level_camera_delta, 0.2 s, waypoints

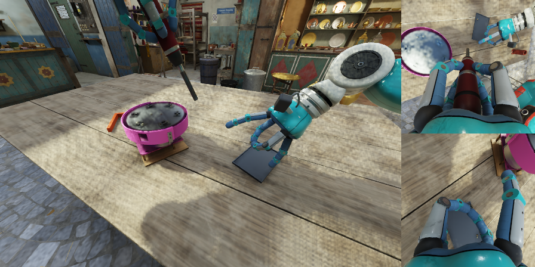R 126 220 247, -63 78 1, 22 17 96, 0, tips 0 -5 111, 76 0 122, 0 6 111, -75 0 122. L -67 -5 291, 41 91 0, 90 -40 18, 23, tips 0 18 122, 19 0 122, 0 -18 122, -16 0 122. Base. Head 7 37. Camera 321, 0 60 80, 100 0 0

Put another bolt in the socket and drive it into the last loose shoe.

R494489489502497517501t500507494i500500500m500489491r499500500 L516503455517532483485t501475484i464502474m505532477r532502477 B500500500 E499500
